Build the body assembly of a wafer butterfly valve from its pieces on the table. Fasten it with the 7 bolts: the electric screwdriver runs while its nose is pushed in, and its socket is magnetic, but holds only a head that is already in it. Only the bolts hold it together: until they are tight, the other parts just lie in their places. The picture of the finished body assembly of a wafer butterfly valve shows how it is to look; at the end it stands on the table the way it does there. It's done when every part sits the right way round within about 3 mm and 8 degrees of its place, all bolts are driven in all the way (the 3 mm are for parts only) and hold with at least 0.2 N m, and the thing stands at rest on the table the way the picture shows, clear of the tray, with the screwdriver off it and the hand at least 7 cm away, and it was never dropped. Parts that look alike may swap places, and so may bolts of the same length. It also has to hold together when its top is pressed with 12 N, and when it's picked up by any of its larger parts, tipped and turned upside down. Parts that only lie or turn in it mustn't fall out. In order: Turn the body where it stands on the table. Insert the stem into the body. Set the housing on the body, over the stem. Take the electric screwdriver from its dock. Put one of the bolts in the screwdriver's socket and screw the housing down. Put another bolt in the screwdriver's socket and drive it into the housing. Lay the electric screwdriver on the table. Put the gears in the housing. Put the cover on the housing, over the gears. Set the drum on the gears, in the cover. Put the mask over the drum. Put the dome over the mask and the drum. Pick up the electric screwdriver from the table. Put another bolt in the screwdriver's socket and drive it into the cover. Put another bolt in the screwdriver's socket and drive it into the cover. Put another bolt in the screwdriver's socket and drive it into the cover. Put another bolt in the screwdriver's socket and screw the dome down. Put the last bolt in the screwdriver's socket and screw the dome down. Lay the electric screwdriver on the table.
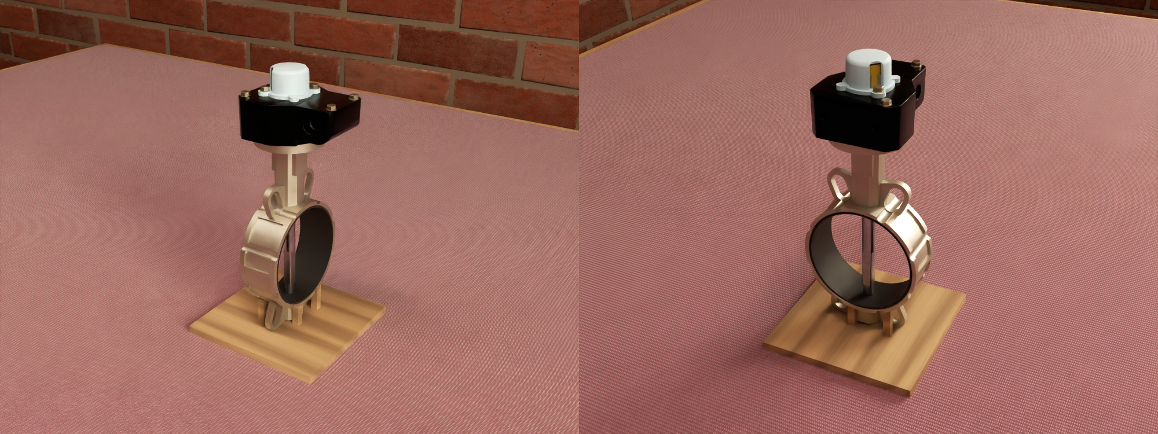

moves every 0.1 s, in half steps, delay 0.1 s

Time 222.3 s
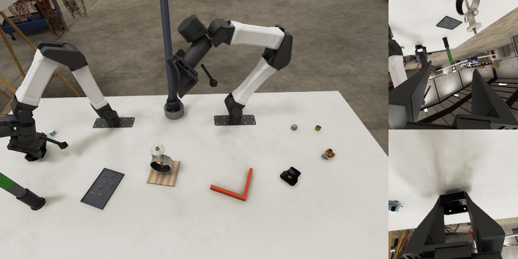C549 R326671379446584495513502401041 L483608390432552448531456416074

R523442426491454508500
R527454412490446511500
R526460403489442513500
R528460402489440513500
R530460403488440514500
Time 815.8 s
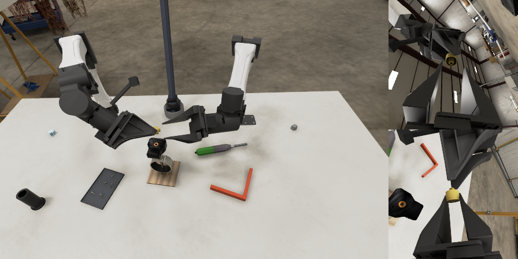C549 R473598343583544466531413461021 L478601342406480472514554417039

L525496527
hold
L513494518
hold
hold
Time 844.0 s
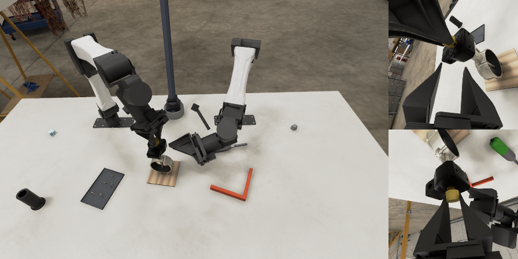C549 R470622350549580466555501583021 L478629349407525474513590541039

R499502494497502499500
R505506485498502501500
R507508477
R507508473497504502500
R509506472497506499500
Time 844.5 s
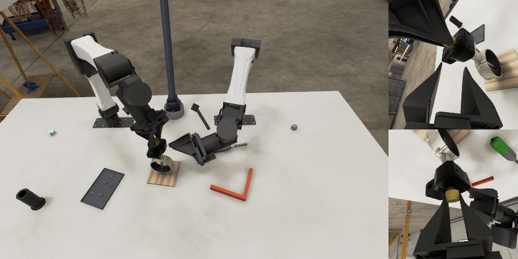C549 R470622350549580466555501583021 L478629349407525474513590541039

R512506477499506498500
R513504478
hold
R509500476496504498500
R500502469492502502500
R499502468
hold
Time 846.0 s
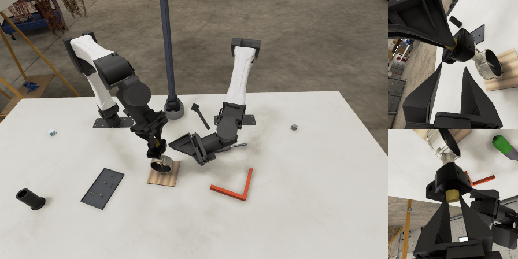C549 R471623350551578463556503583021 L478629349407525474513590541039

R504488502486504488500
R508488505485494490500
R504488502485490490500
R496490498485488490500
R489494497490494494500
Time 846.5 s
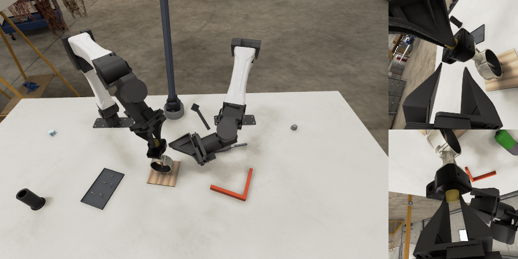C549 R471623350554573459557505582021 L478629349407525474513590541039

R481498500496502498500
R485500506500506500500
R491502512
R494502513
hold
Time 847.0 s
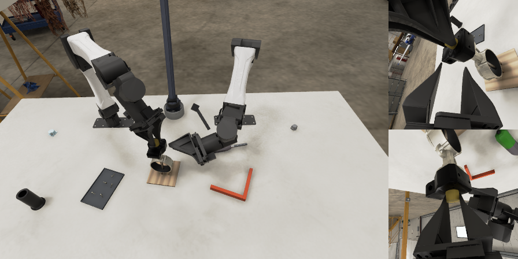C549 R470622350556571457556506583021 L478629349407525474513590541039

hold
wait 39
R492500510501502502500
R496498505500500500500
R500494500499500498519
hold
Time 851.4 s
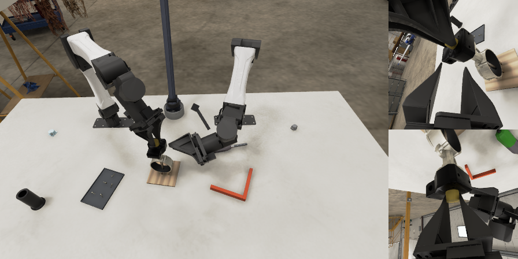C549 R470622351556571457557506582021 L478629349407525474513590541039

R502492499
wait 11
R497486502
R486468508499498498500
R478450513
R475436517498496497500
R476428519495496496500
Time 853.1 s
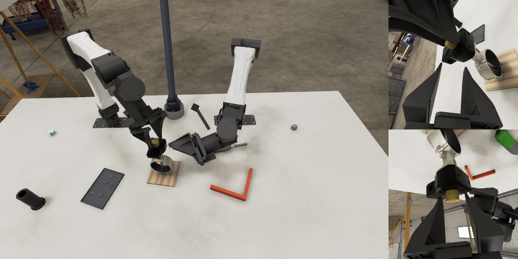C549 R469622351555571457557505582040 L478629349407525474513590541039

R477432516
R479444515495498496500
R482458513
hold
hold
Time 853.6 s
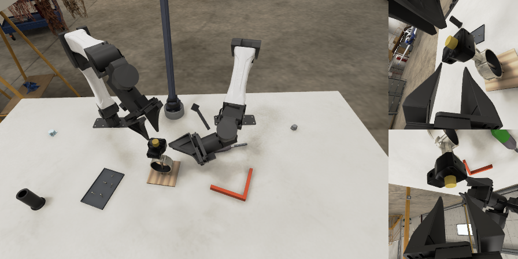C549 R468614352557570456556506583040 L478629349407525474513590541039

hold
hold
hold
hold
hold
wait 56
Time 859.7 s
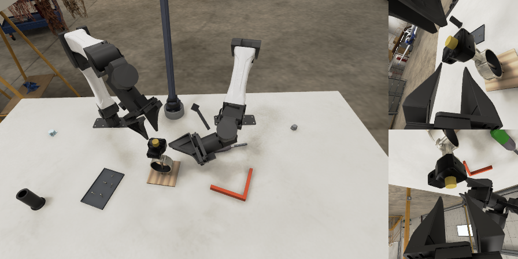C549 R467614353556570457556506582040 L478629349407525474513590541039

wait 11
L507500489502496499504
L520508467506486494500
L535516446511476491500
L552524427516464488500
L567530413520456486500
L576536408522450482500
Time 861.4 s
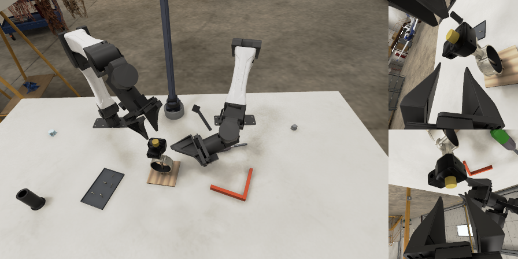C549 R467614353556570457556506582040 L481630346409528470513589544043

L583540409524448481500
L591544411525446480500
L598546414525446480500
L603548420528446481500
L610548427528446481500
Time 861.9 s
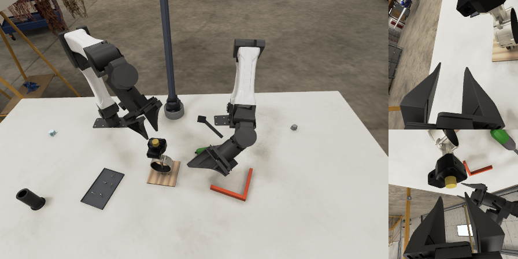C549 R467614353556570457556506582040 L494636333423539450507583555043

L614548434528446481500
L621548442528446481500
L625548448528446481500
L629548455528446481500
L633546465528446481500
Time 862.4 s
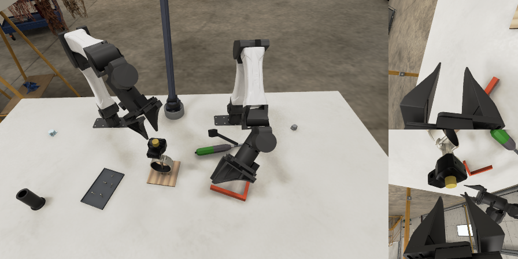C549 R467614353556570457556506582040 L513643322444553436497575566043

L635546473528446481500
L636544482531448482500
L636542489531448482500
L636542498533450481500
L633542509534450482500
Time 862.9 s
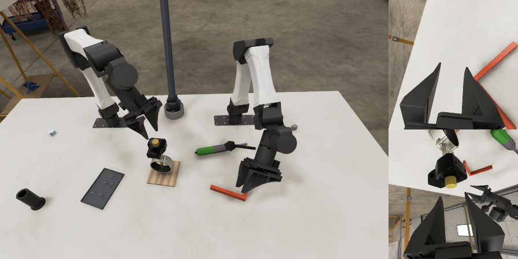C549 R467614353557570457556506582040 L535649318469566432484567572043

L632542519535450481500
L630542530536450483500
L629540540539450484500
L626538548539452484500
L626536555539452484500
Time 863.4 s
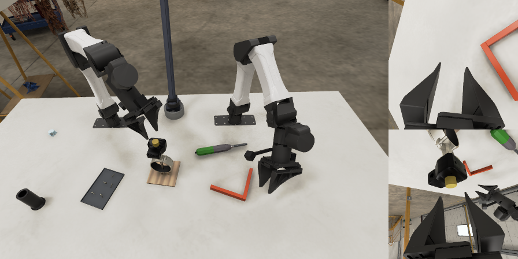C549 R467614353557570457556506582040 L556654321494579439470557576043

L622534564540452485500
L619532574541454487500
L612528582541454487500
L607524590542454489500
L601520598544454488500
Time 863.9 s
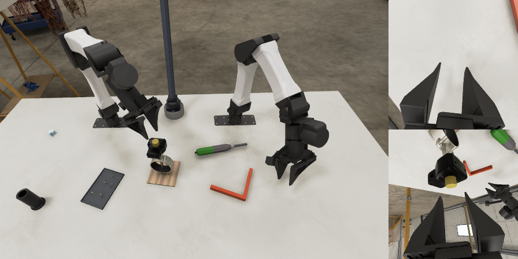C549 R467614353557570457556506582040 L576659331514589456455546577043

L596516606544454488500
L592506611542456489500
L589490617538456486500
L584480622537456485500
L578476626537456485500
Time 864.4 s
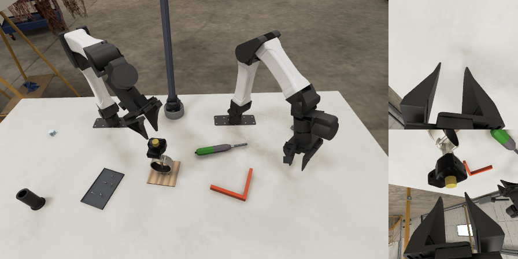C549 R467614353557570457556506582040 L592662347528594481438533572043

L569474631540458485500
L561472634541458487500
L554472638542460489500
L548474643543460490500
L536480651546462491500
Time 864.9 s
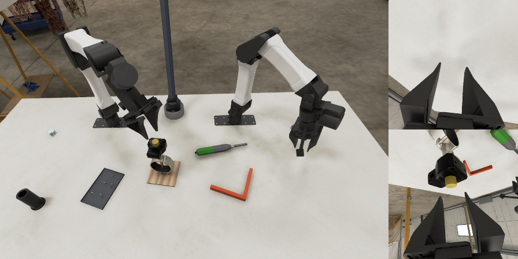C549 R467614353557570457556506582040 L604661368534594510424521562043

L522490662548464495500
L513494655547470497500
L508498642544476499500
L505510618538484501500
L508526584
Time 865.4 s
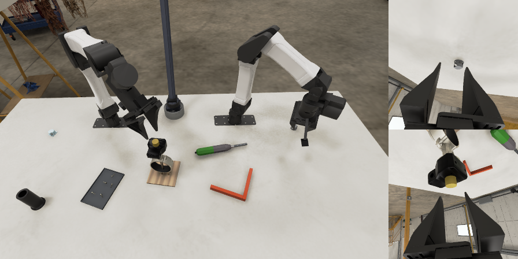C549 R467614353557570457556506582040 L609660392530587538413509548043

L509534555520498502500
L507534535513500502500
L507530524
L504524519507500503500
L503514512505500501500
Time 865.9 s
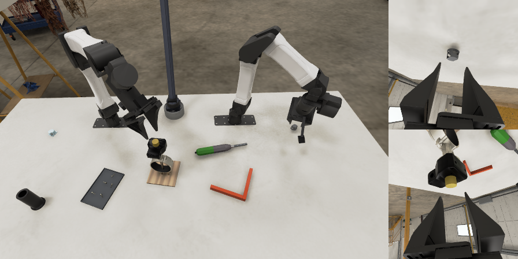C549 R467614353557570457556506582040 L610664402527583548411503545043

L505502504502500499500
L503498501499500498500
hold
L503498501
hold
hold
L503498501
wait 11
L504500500
L508508502497492499500
L512520504495484499500
L512532512497482502500
L509542518498482504500
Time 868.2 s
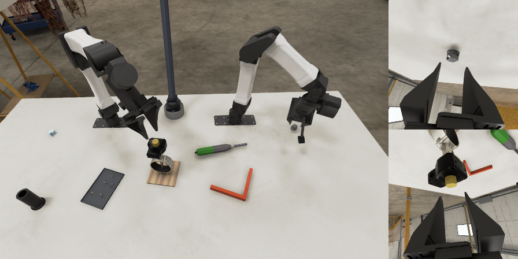C549 R467614353557570457556506582040 L610665402527583548410503544043

L507546519499488505500
L504544519500496507500
L500542516
L501538513499500505500
L499534510
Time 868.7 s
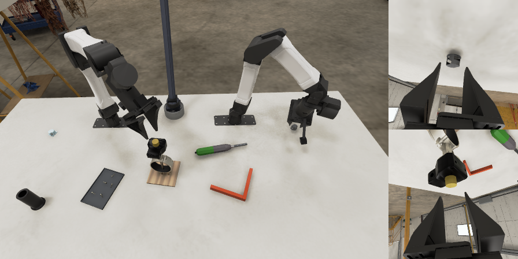C549 R467614353557570457556506582040 L612670406522584550407502538043

L498528508
L497524507
L498520504500500504500
L501510502501500502500
L502500499500500500500
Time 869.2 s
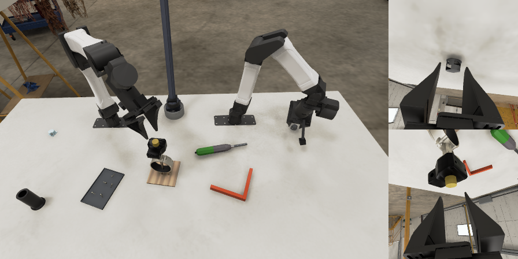C549 R467614353557570456556506582040 L613672407523584550407503538043

L502498499499500498500
hold
hold
L503498501
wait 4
L502498499499500498493
hold
L503498501499500498493
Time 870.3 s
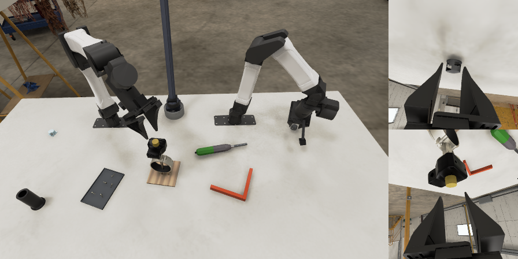C549 R467614353557570456556506582040 L613672406523584550408503538036

hold
L503498501499500498493
hold
L504498500499500498493
hold
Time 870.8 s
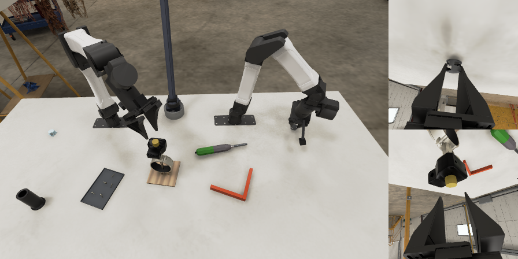C549 R467614353557570456556506582040 L613672406523584550408502538024

hold
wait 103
R496488505502500496500 L503488498
R497502502513504495500 L503466498
R497512499523506491500 L501444490499504498500
R493514497534510487500 L499424470496516500500
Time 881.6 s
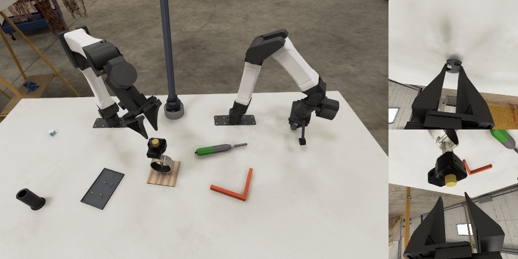C549 R467613353557570457556505582040 L613672407522584550408502538023

R493516492541512483500 L497410448493530500500
R494516494548512478500 L492412428493542500500
R495514499553512475500 L486422415494552501500
R495508503555512474500 L481436409495556503500
R497504507555512472500 L477448407496556505500
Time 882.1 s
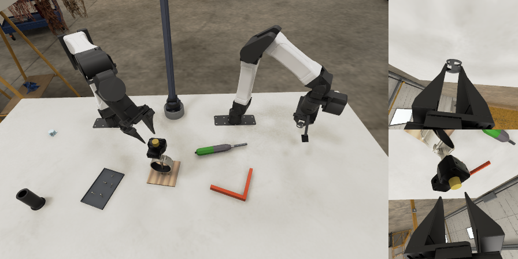C549 R465617350561572467562484577040 L613660397532584544415504553023

R497500507557512471500 L475464403498558508500
R498500508557512471500 L473472397500558507500
R498496504557512471500 L476474389497558502500
R497496502557512471500 L475476384496558500500
R497494502557512471500 L470476387494558501500
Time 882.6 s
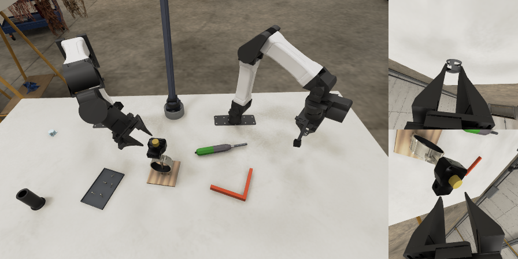C549 R463618348569570481563455564040 L609654380543585530437504577023

R496494500557514471500 L467474389493558500500
R495492499557514471500 L461472388493558500500
R495492496557514471500 L456472387493560497500
R493492492555512472500 L448474386493560497500
R494492490554512473500 L442474388493560497500
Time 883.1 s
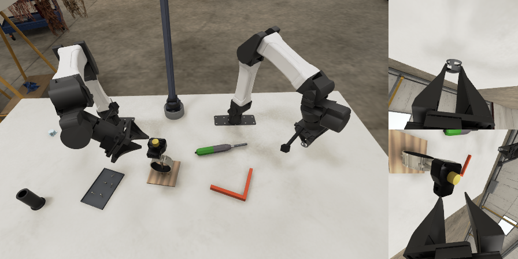C549 R460619346577563493560432543040 L602650362551585513465506594023

R495492491548510476500 L436474389492558498500
R498494492543510479500 L432470389492558498500
R499492494535508481500 L424468392491558496500
R501492495529506485500 L417468396491558496500
R501492495522504487500 L408468401491558496500
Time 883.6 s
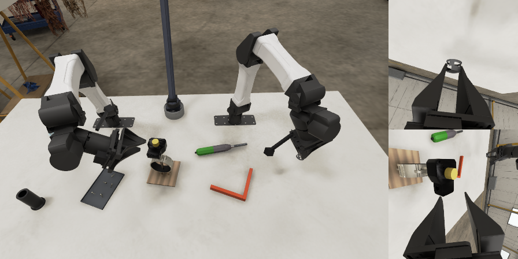C549 R459620344583556502554419523040 L589645345553584493498510599023

R500492493517504490500 L400468406493558497500
L393468410493558497500
R500494496 L387468416493558497500
R501492497502500496500 L383470425493558497500
R500492500501500497500 L379470435493558497500
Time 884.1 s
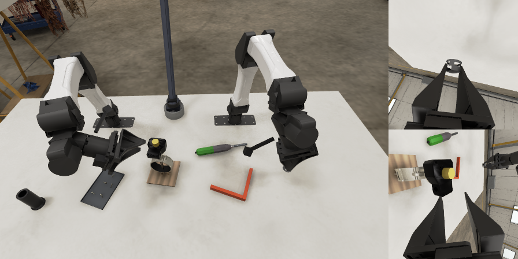C549 R459619344585553504552416518040 L571640331550582473531513594023

R500492500499498498500 L376470441493558497500
L373470450496558498500
L370472466501560497500
L368474478504560495500
L367474488504560495500
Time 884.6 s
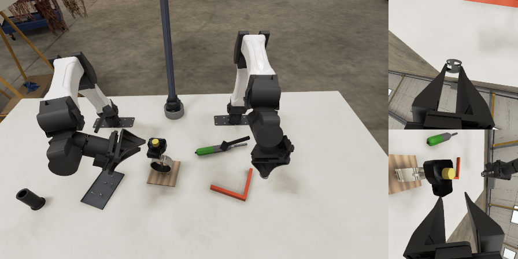C549 R459619344585553504552416518040 L549635324539581456560514579023

L368472497504558495500
L372472504503558493500
L373472510503558493500
L375474517504558491500
L376476523504558491500
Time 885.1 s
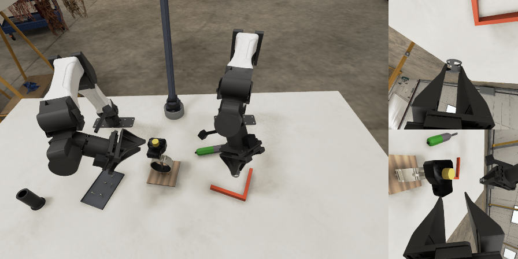C549 R459619344585553504552416517040 L526630323525579444583513555023

L377476529504558491500
L381476534504558491500
L385474541501558490500
L388472543501558490500
L392472548500558488500
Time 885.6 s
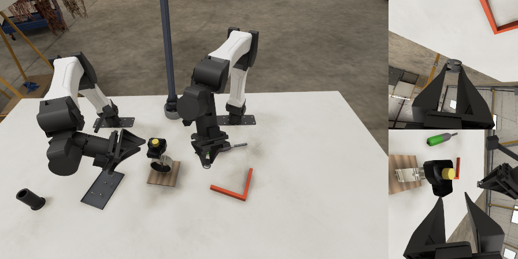C549 R459619344585553504552416517040 L505624328509578438596509525023

L394472552498558489500
L395472554498560489500
L394472556495560491500
L389468552490560494500
L386466552487558498500
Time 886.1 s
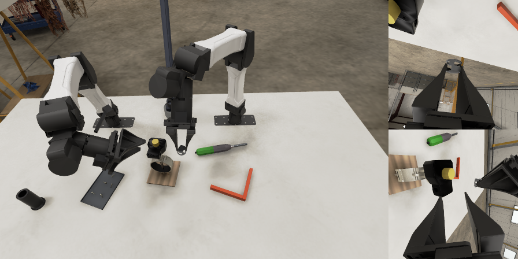C549 R459619344585553504552416517040 L486619338491576435600505493023

L387466553486556499500
L394468552485554502500
L412470552484548505500
L434478546487538505500
L456490528488526507500
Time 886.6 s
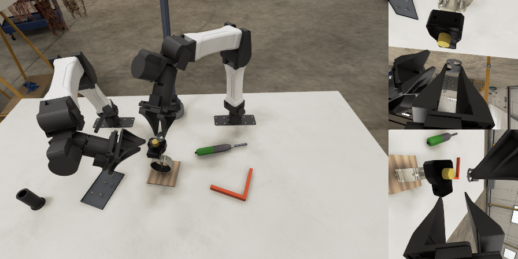C549 R459619344585553504552416517040 L470615348473572436593503463023

L475502517
L489508509493510504500
L494504506
L493498504
L496494505496504505500
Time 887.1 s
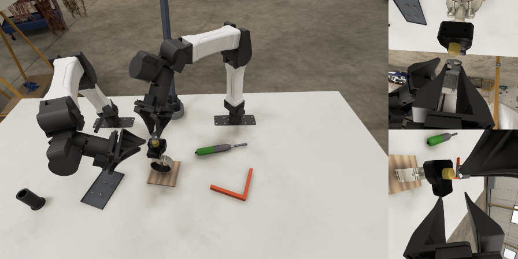C549 R459619344585553504552416517040 L466618351468571437590502457023

L497492499498502504500
L498492497497500502500
hold
hold
L499492498
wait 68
L499494498498500501500
L492508498500498500500
L487524498502496499500
L485530498
L486534497
L489534497501496497500
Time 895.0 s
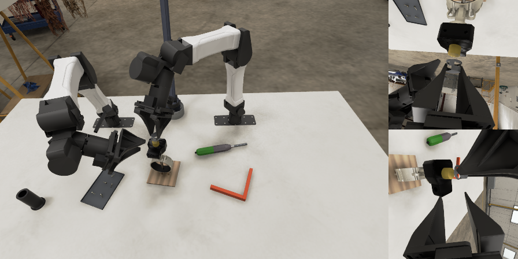C549 R459619344585553504552416518040 L466619350468570436590502457023

hold
L495512499
L497496499498500501500
L499492498
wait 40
L496496500500498500500
L494500501501498497500
L491502501
L491504501
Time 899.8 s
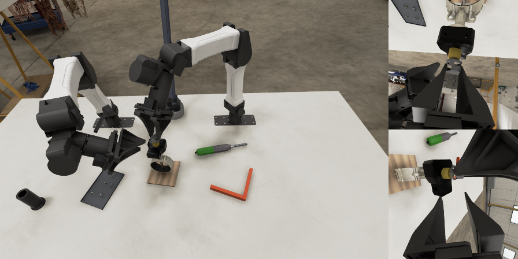C549 R459619344585553504552416518040 L466620350469571436591502458023

L487516498
L487524498
L494512501497498502500
L499494503494498506500
L501492506
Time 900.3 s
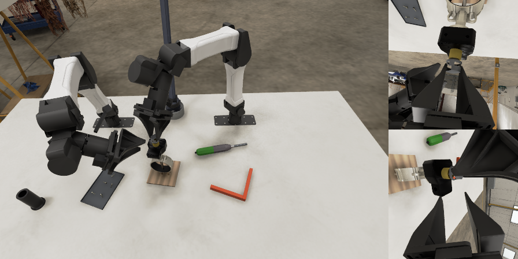C549 R459619344585553504552416518040 L465621350469571436591502458023

L501488506
L502488508498498504500
L506496510498498501500
L505502509500498500500
L504504507
